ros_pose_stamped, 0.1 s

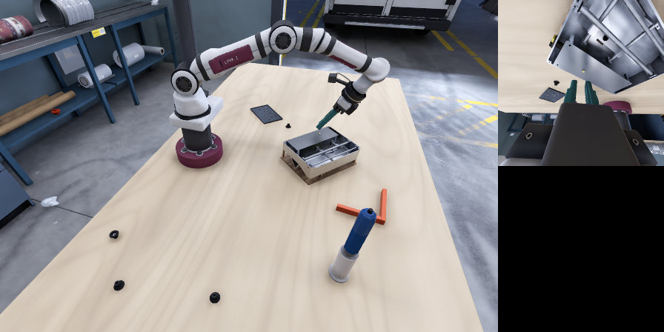R 414 154 116, -48 12 -87, -23 -97 0, 15. Camera 400 -648 591, -23 71 -66, 95 30 0
pose: {position: {x: 0.4142, y: 0.1542, z: 0.1162}, orientation: {x: -0.961, y: 0.110, z: 0.252, w: 0.031}}
gripper: {position: 0.0152}

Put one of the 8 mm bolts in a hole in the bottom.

pose: {position: {x: 0.3930, y: 0.1773, z: 0.1205}, orientation: {x: -0.971, y: 0.071, z: 0.228, w: 0.028}}
gripper: {position: 0.0202}
